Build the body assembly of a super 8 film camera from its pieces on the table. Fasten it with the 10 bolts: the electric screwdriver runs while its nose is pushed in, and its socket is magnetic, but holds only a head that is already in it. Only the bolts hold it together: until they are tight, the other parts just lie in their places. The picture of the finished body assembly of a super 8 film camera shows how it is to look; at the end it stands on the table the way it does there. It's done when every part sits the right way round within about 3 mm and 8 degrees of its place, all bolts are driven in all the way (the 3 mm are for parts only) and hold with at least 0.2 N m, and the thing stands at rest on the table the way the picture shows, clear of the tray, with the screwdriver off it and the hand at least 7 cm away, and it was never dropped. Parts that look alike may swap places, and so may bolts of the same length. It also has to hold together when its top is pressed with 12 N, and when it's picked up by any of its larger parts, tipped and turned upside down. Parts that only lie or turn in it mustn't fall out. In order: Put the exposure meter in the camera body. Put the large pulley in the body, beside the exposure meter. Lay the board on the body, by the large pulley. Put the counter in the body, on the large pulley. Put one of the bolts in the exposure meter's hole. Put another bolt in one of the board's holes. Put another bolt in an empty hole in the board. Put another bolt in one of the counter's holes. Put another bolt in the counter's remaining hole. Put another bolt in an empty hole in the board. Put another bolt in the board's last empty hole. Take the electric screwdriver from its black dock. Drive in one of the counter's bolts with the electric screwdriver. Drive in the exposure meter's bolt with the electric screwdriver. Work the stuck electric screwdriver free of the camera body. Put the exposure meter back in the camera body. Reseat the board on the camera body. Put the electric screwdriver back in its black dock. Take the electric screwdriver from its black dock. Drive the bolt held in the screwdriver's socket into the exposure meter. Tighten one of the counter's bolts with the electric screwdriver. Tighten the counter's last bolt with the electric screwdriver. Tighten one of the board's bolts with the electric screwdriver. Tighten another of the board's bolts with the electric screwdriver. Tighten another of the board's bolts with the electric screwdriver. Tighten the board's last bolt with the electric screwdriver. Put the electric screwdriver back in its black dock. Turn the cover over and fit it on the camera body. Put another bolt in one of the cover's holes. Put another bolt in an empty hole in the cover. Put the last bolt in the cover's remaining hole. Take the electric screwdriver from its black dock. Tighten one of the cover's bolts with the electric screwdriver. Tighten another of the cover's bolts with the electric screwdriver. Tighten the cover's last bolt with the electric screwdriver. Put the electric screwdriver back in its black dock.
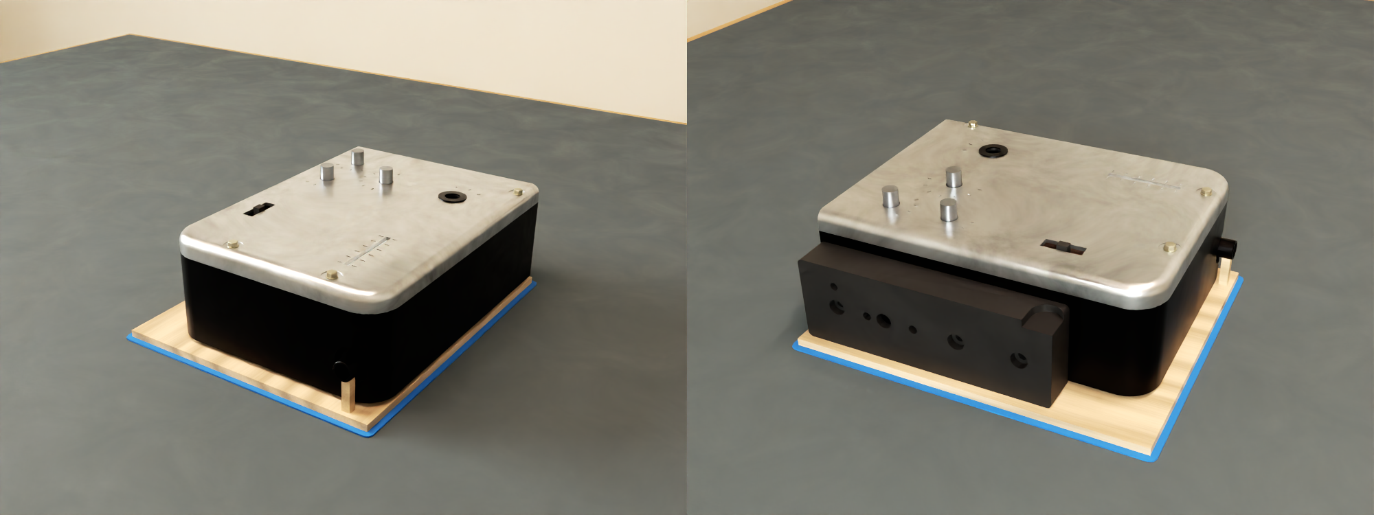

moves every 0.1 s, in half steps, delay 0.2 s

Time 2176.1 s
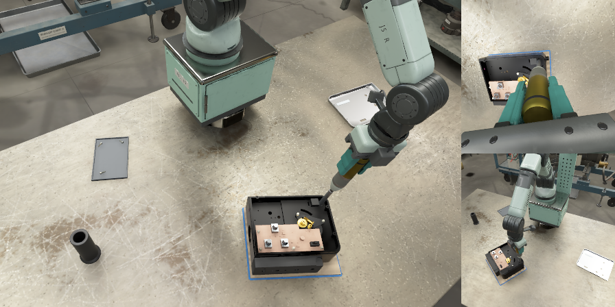C553 R576652355488599506598511516033e544547405

R502500496502498503500
R504500491505498504500
R505502490506500506500
R506500491
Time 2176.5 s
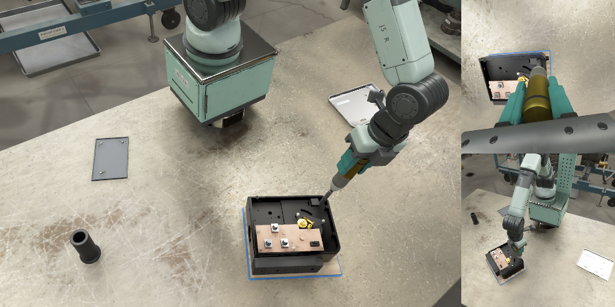C553 R577652355488599507598511517033e544547404

R503500493502500503500
R501498497499500503500
R499498503496500500500
R495496508492500498500
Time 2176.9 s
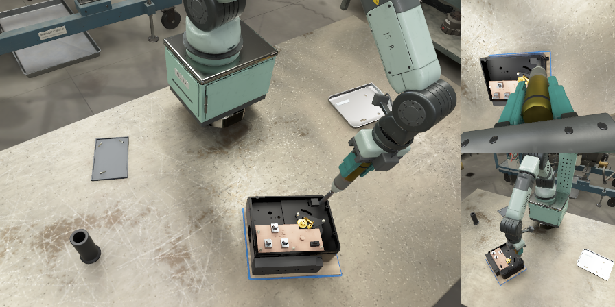C553 R577652354486599510598512517033e545549403

R496496509490500499500
R497498507493500500500
R498498504496500500500
R500498500
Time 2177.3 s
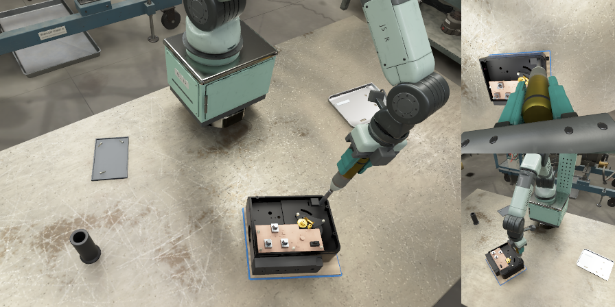C553 R576652356488599506598511516033e544546405

R503500493502500503500
R504500491
hold
R501498497499498503500
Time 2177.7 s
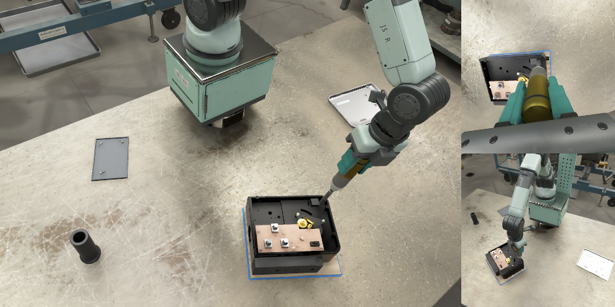C553 R577652355488599507598511516033e544547405

hold
R499498498498500501500
hold
hold
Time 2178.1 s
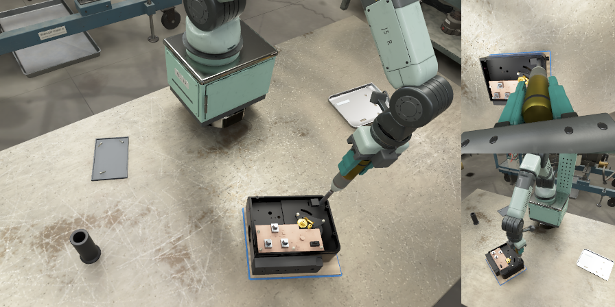C553 R577652355487599508598511517033e545548404

hold
hold
hold
hold
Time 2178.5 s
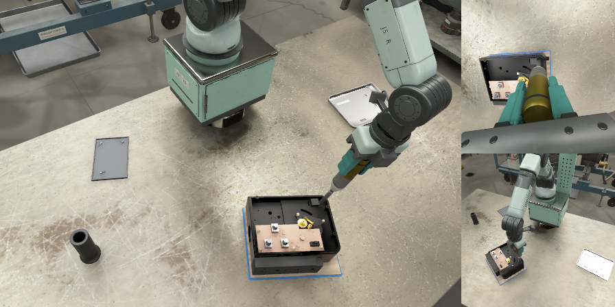C553 R577652355487599507598511517033e544547404

R502500499
hold
R501498502497500502500
hold
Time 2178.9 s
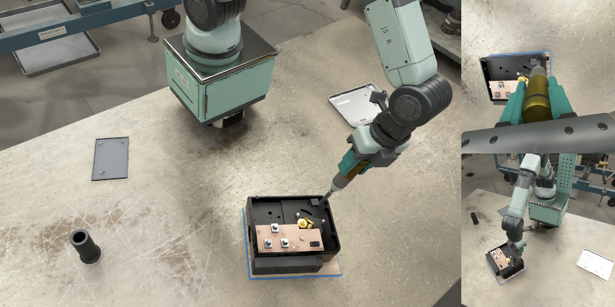C553 R577652355487599508598511517033e544547404

R502500499
R504500495499500503500
R505500492500500504500
hold
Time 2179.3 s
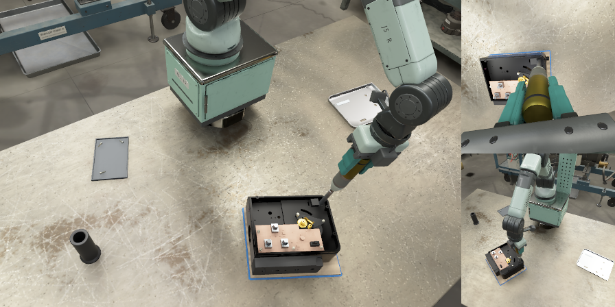C553 R577652355487599507598512516033e545547405

R498498501494498499500
R498496508490498499500
R499496510490500499500
R496496509492500498500
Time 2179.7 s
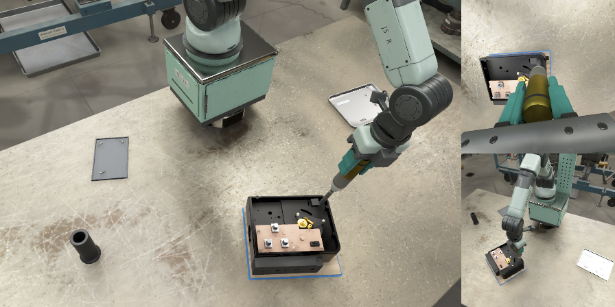C553 R577651355487599506598512517033e545547405

R497496507493500500500
hold
R502498496499500503500
R505500492502500503500
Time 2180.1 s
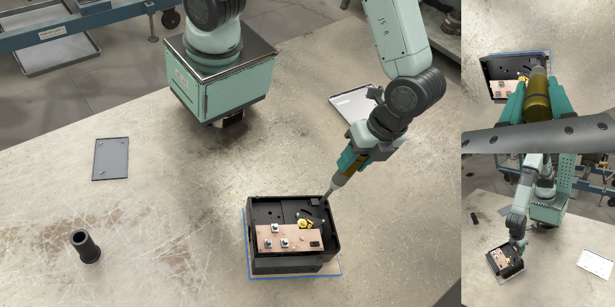C553 R576651356488599503598511516033e544545407

R505502490505500504500
R504502491505500504500
R503500493
R502500496499498503500
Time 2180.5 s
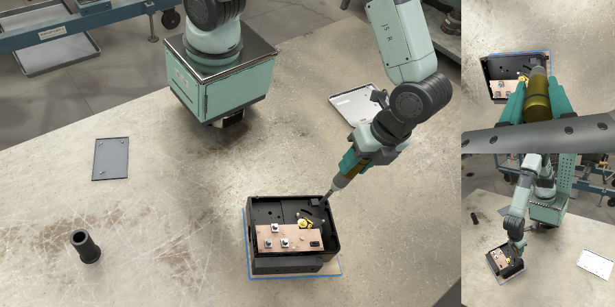C553 R577651355487599506598512516033e545547405

R501498502497500502500
R498498508493500500500
R497496511490500499500
R496496509490498499500
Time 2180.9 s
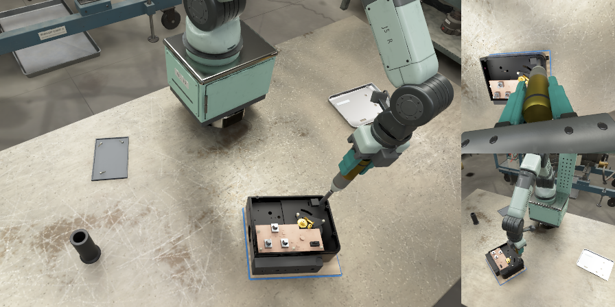C553 R577651355487599507598512516033e545547404

hold
R501498502
R501498497501500502500
R502498492504500502500
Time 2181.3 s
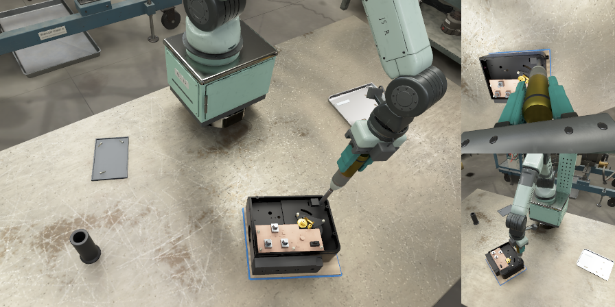C553 R577651356488599502598512516033e544545407

R504500491505500504500
R506500491503500505500
R502500492504500502500
hold
